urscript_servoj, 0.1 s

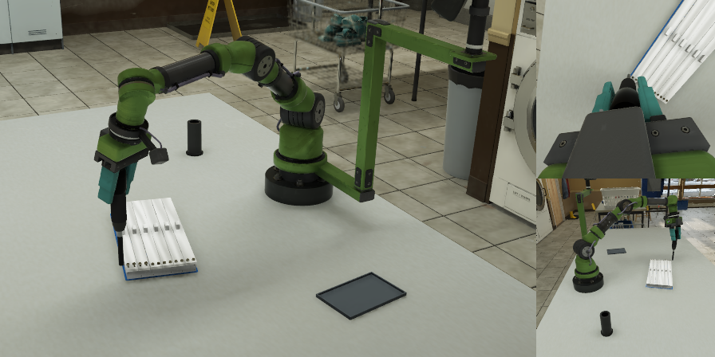R joints -34 51 -19 45 -33 101 50, 538 197 950, 14 -25 -96, -86 -51 1, 36. Camera 950 1445 1538, -47 -79 -40, -87 50 3
servoj([-0.5940, 0.8829, -0.3354, 0.7858, -0.5778, 1.7582, 0.8806])
rq_move(157)

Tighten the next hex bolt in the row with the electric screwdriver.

servoj([-0.5976, 0.8776, -0.3366, 0.7876, -0.5807, 1.7637, 0.8794])
rq_move(255)
